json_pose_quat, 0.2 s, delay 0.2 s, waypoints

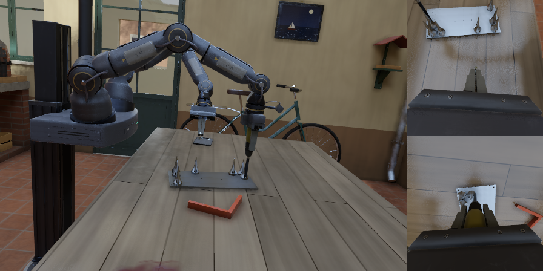R 651 -183 142, -1 0 -100, 17 -99 0, 35. L 465 41 120, -1 -59 -80, -100 3 -1, 2. Base. Camera 482 -1251 415, 0 97 -23, 100 2 9
{"right": {"position": [0.651, -0.183, 0.142], "rotation": [0.001, 0.996, 0.085, -0.003], "gripper": 0.035}, "left": {"position": [0.465, 0.041, 0.120], "rotation": [0.221, 0.662, -0.681, 0.221], "gripper": 0.002}, "base": [0.000, 0.000, 0.000]}

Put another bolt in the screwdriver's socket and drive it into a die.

{"right": {"position": [0.651, -0.184, 0.136], "rotation": [0.000, 0.996, 0.085, -0.002], "gripper": 0.000}, "left": {"position": [0.462, 0.028, 0.123], "rotation": [0.230, 0.672, -0.667, 0.223], "gripper": 0.000}, "base": [0.000, 0.001, 0.000]}
